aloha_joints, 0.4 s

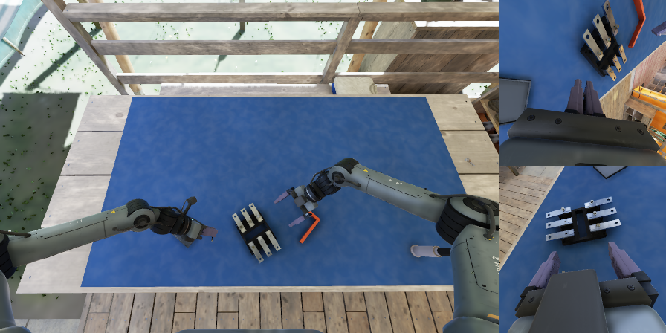R joints 56 43 -98 83 -50 28 6, 343 -141 108, -38 64 -67, 86 50 -1, 94. L joints 46 58 -98 109 -32 1 -81, 268 144 98, -12 -62 -77, -38 -69 61, 8. Torso joints 555. Base. Head 0 68. Camera 217 0 903, 37 0 -93, 0 -100 0
[0.801, 1.014, -1.717, 1.896, -0.552, 0.019, -1.412, 0.08, 0.981, 0.754, -1.715, 1.453, -0.881, 0.485, 0.102, 1.00, 0.555, 0.000, 0.000, 0.000, 0.000, 1.187]

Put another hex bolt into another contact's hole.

[0.755, 0.904, -1.764, 1.840, -0.359, 0.158, -1.905, 0.05, 0.980, 0.752, -1.716, 1.451, -0.880, 0.486, 0.100, 1.00, 0.556, 0.000, 0.000, 0.000, -0.001, 1.187]
